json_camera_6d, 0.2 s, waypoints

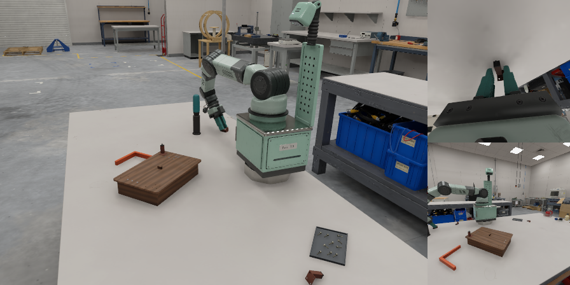R 53 -87 1911, 40 92 5, 59 -30 75, 23. Camera 659, 1 -93 -37
{"arm": {"position": [0.053, -0.087, 1.911], "rotation": [-0.704, 0.272, 0.656, 0.587, -0.297, 0.753], "gripper": 0.023}}

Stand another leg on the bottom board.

{"arm": {"position": [0.053, -0.081, 1.913], "rotation": [-0.704, 0.262, 0.661, 0.594, -0.293, 0.749], "gripper": 0.023}}
